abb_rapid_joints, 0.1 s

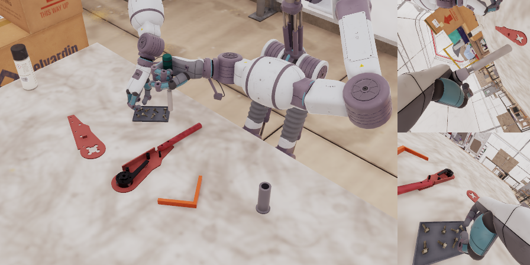R joints 45 77 -77 124 14 -44 71, 469 -337 804, 0 0 -100, 99 13 0, 5, tips 24 40 133, 26 77 135, 8 54 92. L joints 81 45 -97 130 -37 -47 16, 626 -44 1146, 100 -8 2, 8 99 -9, 0, tips 47 -76 128, 30 -50 81, 7 -50 80. Torso joints 545. Base. Camera 1337 900 1970, -52 -54 -66, -70 71 -3
T_ROB_R: MoveAbsJ [45.3,76.7,-76.7,123.8,14.0,-43.5,71.2], vmax, fine, tool0;
T_ROB_R: g_MoveTo 4.8;
T_ROB_R: Set_thumb [23.9,40.2,133.5];
T_ROB_R: Set_index [26.3,76.7,135.4];
T_ROB_R: Set_middle [8.2,54.2,92.3];
T_ROB_L: MoveAbsJ [80.9,44.9,-97.0,129.7,-37.4,-47.2,16.3], vmax, fine, tool0;
T_ROB_L: g_MoveTo 0.0;
T_ROB_L: Set_thumb [47.0,-75.9,128.1];
T_ROB_L: Set_index [29.6,-49.6,81.2];
T_ROB_L: Set_middle [7.3,-50.0,79.9];
Set_torso [545.5];
Set_base [0.0,0.0,0.0];

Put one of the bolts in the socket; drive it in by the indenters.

T_ROB_R: MoveAbsJ [45.2,76.7,-76.8,123.7,13.9,-43.4,71.2], vmax, fine, tool0;
T_ROB_R: g_MoveTo 5.0;
T_ROB_R: Set_thumb [23.8,40.2,133.5];
T_ROB_R: Set_index [26.0,76.7,135.4];
T_ROB_R: Set_middle [8.1,54.3,92.7];
T_ROB_L: MoveAbsJ [82.5,40.8,-96.6,125.4,-37.4,-39.6,19.0], vmax, fine, tool0;
T_ROB_L: Set_thumb [46.3,-78.8,126.7];
T_ROB_L: Set_index [30.6,-58.2,72.6];
T_ROB_L: Set_middle [7.5,-56.0,76.1];
Set_base [0.0,-0.1,0.0];
